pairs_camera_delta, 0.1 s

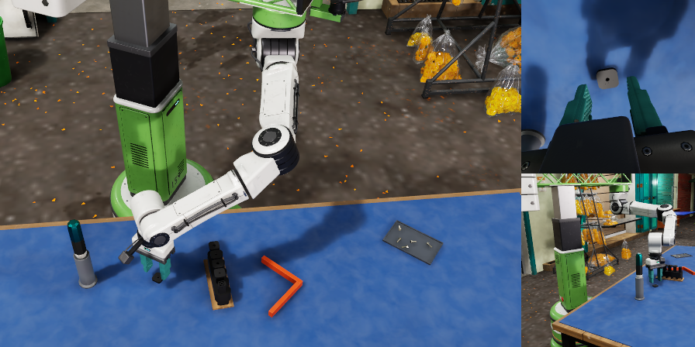R -271 251 1517, -3 74 68, 89 33 -31, 44. Base. Camera 1275, 5 -73 -68

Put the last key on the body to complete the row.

position x=-1 y=+9 z=+10 rotation rx=+0.3 ry=+0.0 rz=+0.7 | base forward=+0 left=+0 turn_left=+0.0
